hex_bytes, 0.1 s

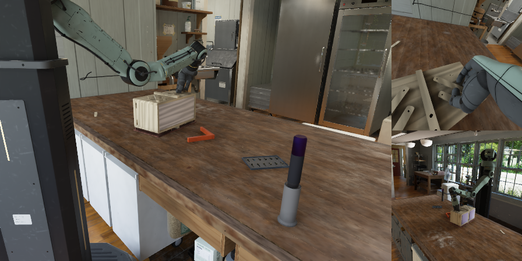R -90 262 1368, -30 95 -12, -11 9 99, 8, tips 22 37 129, 23 76 131, 8 52 89, -13 48 80. Base. Camera 425, 1 32 95, 100 -2 0

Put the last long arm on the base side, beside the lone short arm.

8097FD7E3800800800ED6800800800800800800800800800800800800800800800
